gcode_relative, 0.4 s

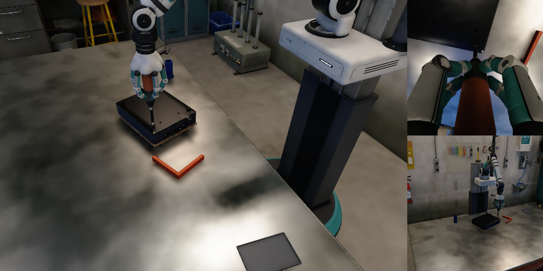R 659 -126 219, 2 0 -100, 41 91 1, 30, tips 0 -22 146, 22 -7 145, 14 19 146, -14 19 146, -22 -7 146. Base. Camera 874 729 773, -34 -68 -65, -90 43 2

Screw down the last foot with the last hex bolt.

G91 G1 X-0.5 Y-0.3 Z-6.0 A0.0 B0.0 C0.0 S15.4
M100 (little) 0.0 -1.1 1.0
